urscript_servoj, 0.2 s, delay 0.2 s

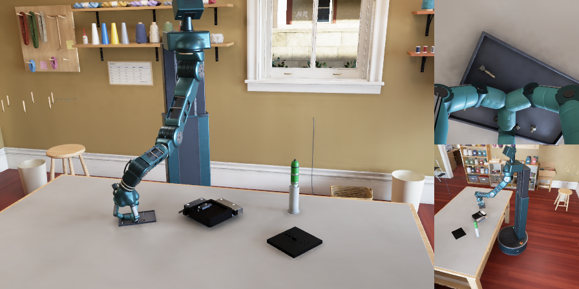R joints 38 36 50 -35 -76 -120, 423 -343 762, -15 11 -98, 10 99 9, 1, tips 0 -10 136, 6 3 134, -9 5 136. Torso joints 668. Base. Camera 1950 -385 1548, -92 25 -30, 27 96 -3
servoj([0.6563, 0.6283, 0.8799, -0.6036, -1.3261, -2.0941])
rq_move(253)
set_thumb([0.000, -0.010, 0.136])
set_index([0.006, 0.003, 0.134])
set_middle([-0.009, 0.005, 0.136])
set_torso([0.668])
set_base([0.000, 0.000, 0.0000])

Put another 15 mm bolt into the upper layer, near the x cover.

servoj([0.6551, 0.6220, 0.9091, -0.6001, -1.3474, -2.1077])
rq_move(255)
set_thumb([0.000, -0.006, 0.134])
set_index([0.004, 0.002, 0.133])
set_middle([-0.004, 0.002, 0.133])
set_base([0.000, 0.000, -0.0003])
